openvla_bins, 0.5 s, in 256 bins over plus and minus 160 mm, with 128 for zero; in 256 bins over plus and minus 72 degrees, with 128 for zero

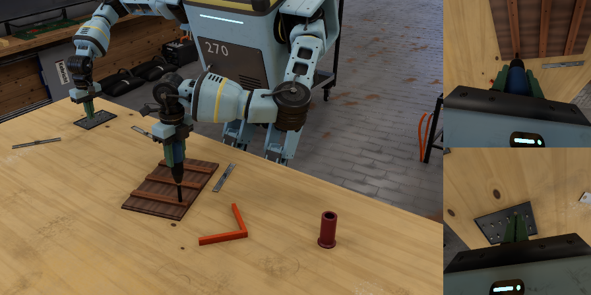R -512 -125 1839, 5 87 49, -69 39 -61, 2. L -127 32 1303, 3 87 50, 63 -40 66, 35. Base. Camera 836, -3 -87 -50

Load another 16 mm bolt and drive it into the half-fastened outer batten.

175 157 70 122 129 115 0 128 128 128 128 128 128 1 128 128 128
